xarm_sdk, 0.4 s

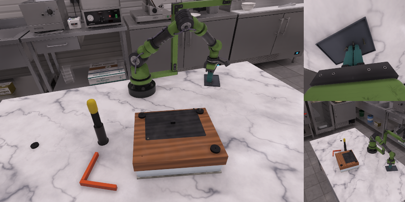R 30 436 15, -1 -1 -100, 75 -66 0, 6. Camera 941 -127 592, -80 16 -58, 23 97 -5
arm.set_servo_cartesian([30.3, 436.2, 15.4, 180.0, 1.0, 48.5])
arm.set_gripper_position(56)

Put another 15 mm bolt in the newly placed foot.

arm.set_servo_cartesian([49.0, 429.8, 60.9, 180.0, -2.5, 45.0])
arm.set_gripper_position(31)
